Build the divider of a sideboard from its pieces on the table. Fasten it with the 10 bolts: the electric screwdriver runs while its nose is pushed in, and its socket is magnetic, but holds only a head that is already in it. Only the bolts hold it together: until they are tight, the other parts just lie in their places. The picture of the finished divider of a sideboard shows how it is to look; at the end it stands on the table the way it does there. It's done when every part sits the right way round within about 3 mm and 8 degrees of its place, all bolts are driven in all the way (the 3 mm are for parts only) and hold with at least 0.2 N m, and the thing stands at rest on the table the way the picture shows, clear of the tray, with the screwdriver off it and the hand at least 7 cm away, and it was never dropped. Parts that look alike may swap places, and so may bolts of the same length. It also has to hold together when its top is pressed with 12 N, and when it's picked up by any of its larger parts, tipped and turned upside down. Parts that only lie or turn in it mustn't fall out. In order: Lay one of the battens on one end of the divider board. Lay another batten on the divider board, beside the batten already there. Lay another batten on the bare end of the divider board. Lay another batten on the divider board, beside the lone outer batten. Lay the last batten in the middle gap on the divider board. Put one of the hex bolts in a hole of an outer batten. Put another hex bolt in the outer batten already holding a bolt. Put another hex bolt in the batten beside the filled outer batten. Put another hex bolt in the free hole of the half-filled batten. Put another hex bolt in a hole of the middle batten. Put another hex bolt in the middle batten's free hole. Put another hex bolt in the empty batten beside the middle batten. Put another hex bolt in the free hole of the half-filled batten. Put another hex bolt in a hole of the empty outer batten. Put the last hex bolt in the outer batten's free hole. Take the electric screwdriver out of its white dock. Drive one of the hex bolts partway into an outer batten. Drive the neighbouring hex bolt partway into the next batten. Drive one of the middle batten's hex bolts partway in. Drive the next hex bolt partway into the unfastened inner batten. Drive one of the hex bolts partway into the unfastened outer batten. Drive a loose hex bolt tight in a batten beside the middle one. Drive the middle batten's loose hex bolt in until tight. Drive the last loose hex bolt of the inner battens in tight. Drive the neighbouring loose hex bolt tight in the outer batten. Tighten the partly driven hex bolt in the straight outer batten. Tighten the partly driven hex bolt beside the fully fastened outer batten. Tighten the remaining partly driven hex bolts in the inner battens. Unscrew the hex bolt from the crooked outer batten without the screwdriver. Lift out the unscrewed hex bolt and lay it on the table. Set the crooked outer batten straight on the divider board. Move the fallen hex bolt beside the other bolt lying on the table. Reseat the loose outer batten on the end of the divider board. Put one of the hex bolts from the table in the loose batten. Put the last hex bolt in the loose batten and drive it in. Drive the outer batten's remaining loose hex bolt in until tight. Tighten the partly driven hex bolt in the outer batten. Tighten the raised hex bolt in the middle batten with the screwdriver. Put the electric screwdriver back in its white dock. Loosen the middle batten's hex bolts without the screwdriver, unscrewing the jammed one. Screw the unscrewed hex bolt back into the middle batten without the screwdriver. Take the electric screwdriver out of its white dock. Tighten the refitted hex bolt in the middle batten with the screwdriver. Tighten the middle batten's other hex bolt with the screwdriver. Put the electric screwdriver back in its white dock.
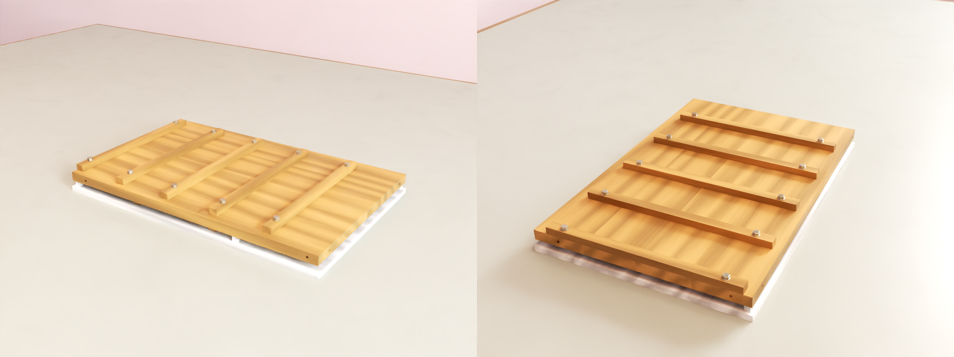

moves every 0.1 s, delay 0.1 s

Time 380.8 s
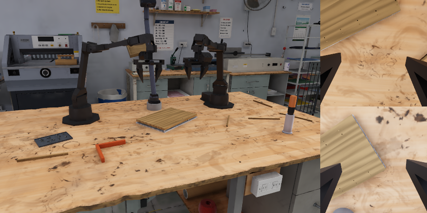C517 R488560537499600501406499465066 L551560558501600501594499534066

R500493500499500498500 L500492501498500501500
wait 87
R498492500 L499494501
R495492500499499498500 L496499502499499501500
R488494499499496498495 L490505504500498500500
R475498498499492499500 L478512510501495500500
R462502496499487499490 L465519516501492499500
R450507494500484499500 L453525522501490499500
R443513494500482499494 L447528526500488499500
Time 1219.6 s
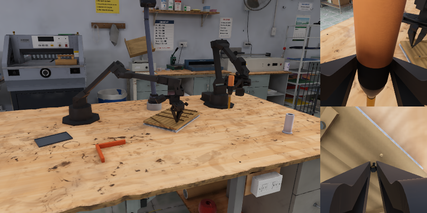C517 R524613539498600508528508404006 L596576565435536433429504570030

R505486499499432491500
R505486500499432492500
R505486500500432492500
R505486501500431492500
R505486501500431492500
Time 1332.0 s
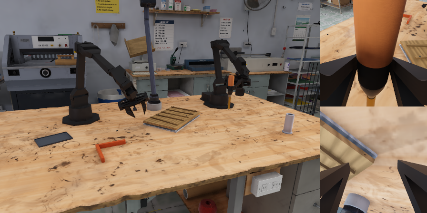C517 R479600536528580553408538491049 L596576565435536433429504570030

R526487524497465475505
R525487523498467476500
R523488521498470478500
R518490515499478483500
R513491510499486488500
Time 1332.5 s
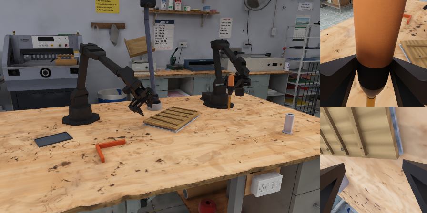C517 R488598545524574563439562450059 L596576565435536433429504570030

hold
R506493501500497496504
R505493501500499497500
hold
R504493500500499498497
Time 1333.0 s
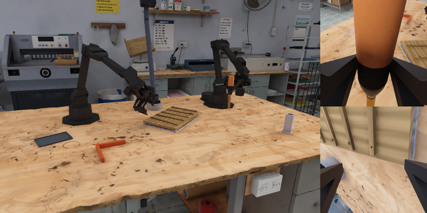C517 R490597548523572566451567444063 L596576565435536433429504570030

hold
hold
hold
R504494500499500498500
hold
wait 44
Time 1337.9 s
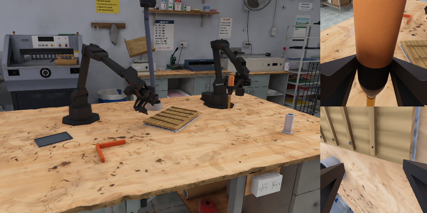C517 R490597548523572566452567444060 L596576565435536433429504570030

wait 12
R503495500499500498503
R505496500498500499500
R507498499496500500488
R514502500489499505500
R523508501480499511473
R532512502471499515500
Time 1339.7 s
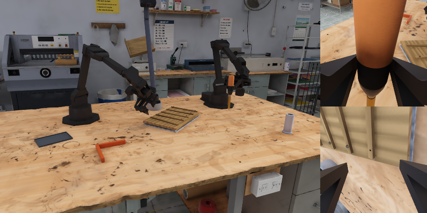C517 R492598547520576562448561440048 L596576565435536433429504570030

R538515503465501516482
R540516501462503513500
R538516499463505509497
R531517497469504505500
R520519496479503502500
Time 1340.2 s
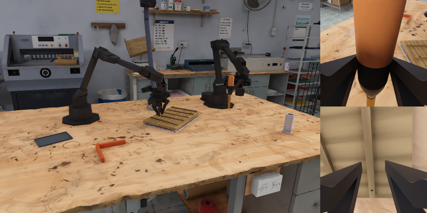C517 R504607549501598521435517426024 L596576565435536433429504570030

R512518496488501500500
R507514495494501499500
R505509496
hold
R502501500
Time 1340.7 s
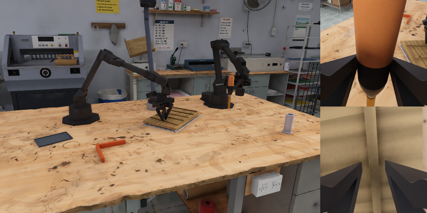C517 R507614548499600507433505426024 L596576565435536433429504570030

R502499500500500499476
hold
hold
hold
hold
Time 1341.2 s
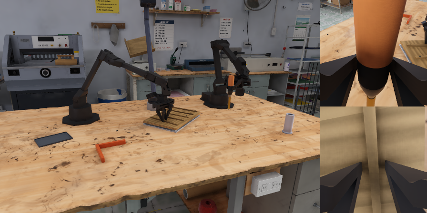C517 R507615548499600507433504426019 L596576565435536433429504570030

hold
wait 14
R504488500499500497500
R506476499499500496500
R506463500499500495500
R505450500499499495500
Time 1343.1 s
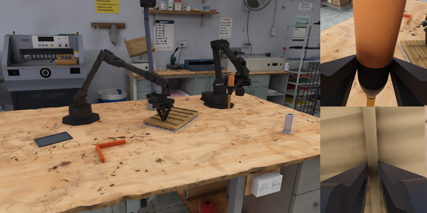C517 R507615548498600507433504425008 L596576565435536433429504570030

R501445505499498495500
R495450513499496495500
R486466525500494496500
R477482537500491496500
R476492538500491496500
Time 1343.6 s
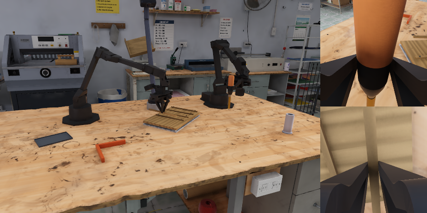C517 R504604552498600507436505423008 L596576565435536433429504570030

R482494530499492495500
R490492518
hold
hold
hold
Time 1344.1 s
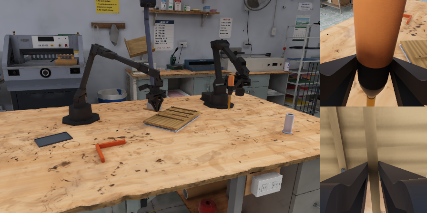C517 R497606562499600507443505418008 L596576565435536433429504570030

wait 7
R504488499
R507493496500500497500
R512497489500500498500
R521500479
R526503470
R529504466
R526505469
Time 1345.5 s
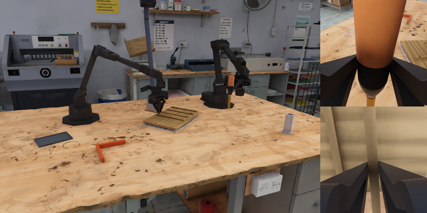C517 R501608557499600507443505418008 L596576565435536433429504570030

R519509479
R512509488499500498500
R507506495
R507501498
hold
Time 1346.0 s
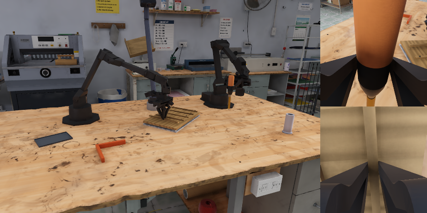C517 R507613549498600507442505418008 L596576565435536433429504570030

hold
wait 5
R504496499
R504497499
R504499501500500498500
R504499502
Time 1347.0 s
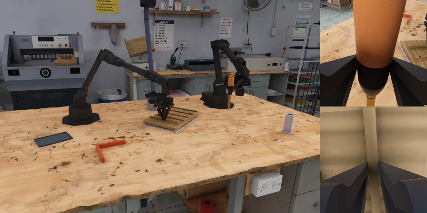C517 R508614549499600507442505418008 L596576565435536433429504570030

R504500502
R503500502500500499500
R501502502500500500500
R499503501
R499503500500500501500
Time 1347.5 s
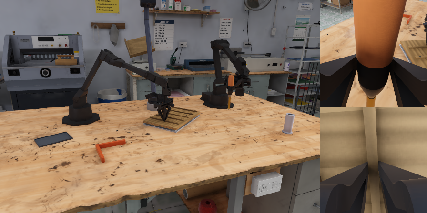C517 R508615549499600507442505418008 L596576565435536433429504570030

R498503500
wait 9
R499500500500500500500
R501497499499500499515
R501496499499500499514
hold
hold
R505496505500500498500
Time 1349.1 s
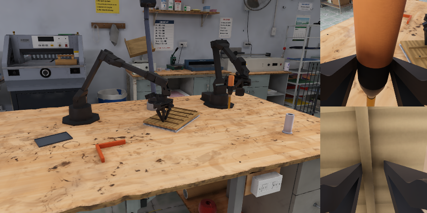C517 R507616548498600506442504418021 L596576565435536433429504570030

hold
R505495505
R507485504500500496500
R509473504500500495514
R504459509501500496500
R495446514503499499528
R480437520506499503500
R468435525509498508518
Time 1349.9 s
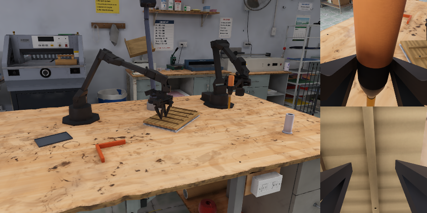C517 R505609551495599509442505418049 L596576565435536433429504570030

R468442524508498508500
R476451520506498506500
R488463513
R496473508502499498500
hold
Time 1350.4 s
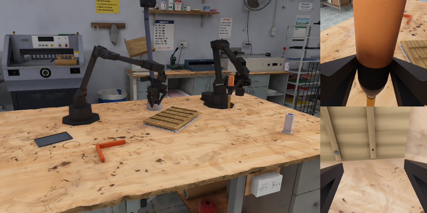C517 R494595558482597518443505418062 L596576565435536433429504570030

hold
hold
hold
hold
hold
hold
hold
hold
hold
R503483500
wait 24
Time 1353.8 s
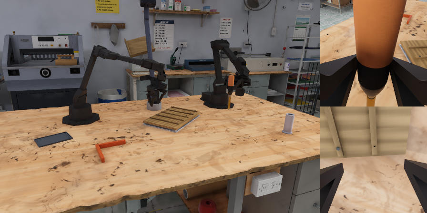C517 R494594559482597519443505418062 L596576565435536433429504570030

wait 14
R501486498500501496503
R498488496501503497500
R490492488503510498490
R478497476506519499500
R467501465509529501488
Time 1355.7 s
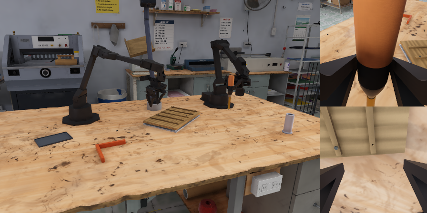C517 R492596557482596523437507422055 L596576565435536433429504570030

R458504457511537502500
R453506455512542503494
R450508457513545503500
R449509460513546502494
R448511462514548502500
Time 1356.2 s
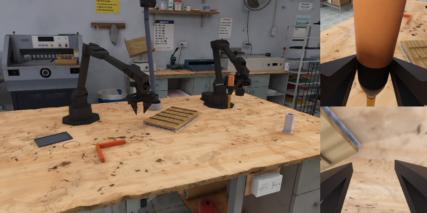C517 R473602539494588547405510470037 L596576565435536433429504570030

R448511465514549503494
R449511467514549503500
R456509473512543502500
R469504481508532501500
R483500489504520500500
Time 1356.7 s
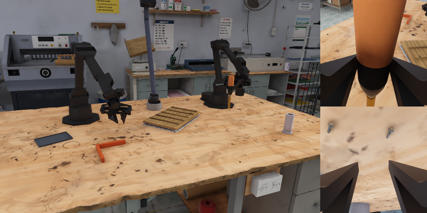C517 R453609527522578558406502533031 L596576565435536433429504570030

R494496495
hold
hold
hold
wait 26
R501495498498501498493
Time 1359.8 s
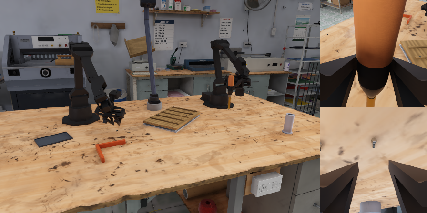C517 R451610526526577558408501540031 L596576565435536433429504570030

R501501498499503499500
R500509498500504499485
R499515498500506500500
R499520499500506500500
R499518499500505500500
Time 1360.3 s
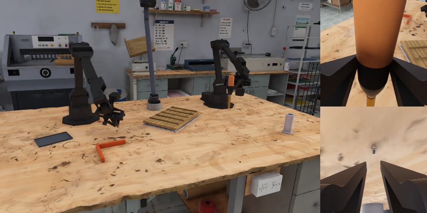C517 R450613526528577558410501544014 L596576565435536433429504570030

R500514499
R501509499
R501505498
R501501497498501499500
R501499496
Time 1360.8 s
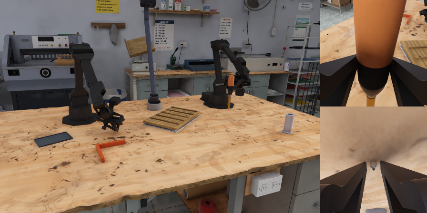C517 R450618526530577557411500546014 L596576565435536433429504570030

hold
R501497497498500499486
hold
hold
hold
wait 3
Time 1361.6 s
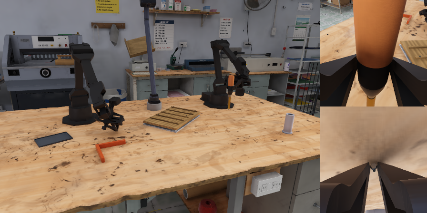C517 R450618526530577556411500546007 L596576565435536433429504570030

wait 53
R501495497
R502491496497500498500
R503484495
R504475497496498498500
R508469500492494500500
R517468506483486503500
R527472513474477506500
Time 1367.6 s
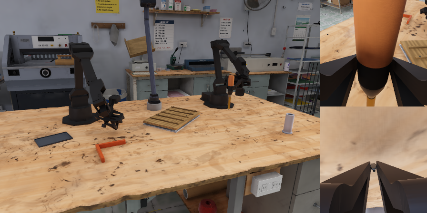C517 R451614526528579555410501544006 L596576565435536433429504570030

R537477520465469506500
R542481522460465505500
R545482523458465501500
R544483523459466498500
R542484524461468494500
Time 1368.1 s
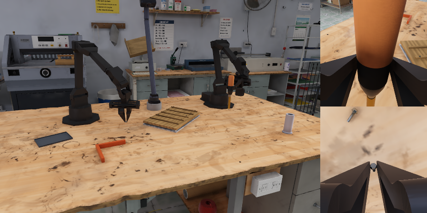C517 R462609535503597525400501508007 L596576565435536433429504570030

R541484525463468491500
R542483527465469488500
R541483529468469486500
R541482531472470484500
R539483530476471483500
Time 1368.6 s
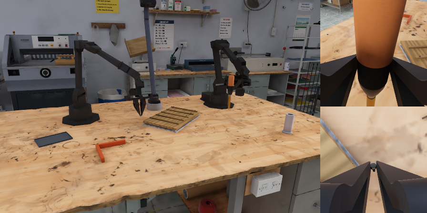C517 R479607547513596475408502460006 L596576565435536433429504570030

R534490528480473485500
R528498522485477488500
R518506513491482492500
R510511505495487496500
R504509500
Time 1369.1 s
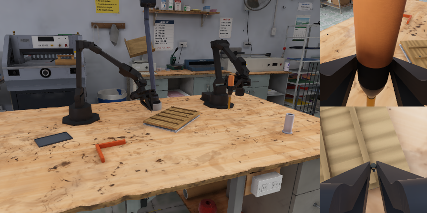C517 R489606556537585462425504434006 L596576565435536433429504570030

R502505499499496498500
hold
R501500499500499499500
hold
hold
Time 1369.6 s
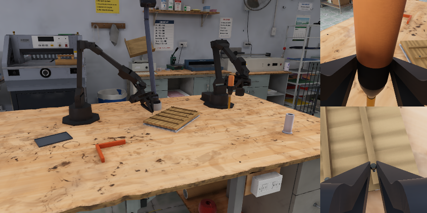C517 R490609557540584463429503429006 L596576565435536433429504570030

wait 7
R502499499
R502502499500498499500
R502504498499497499500
R501506498499496500500
R501507498499497500500
R501506498500497499500
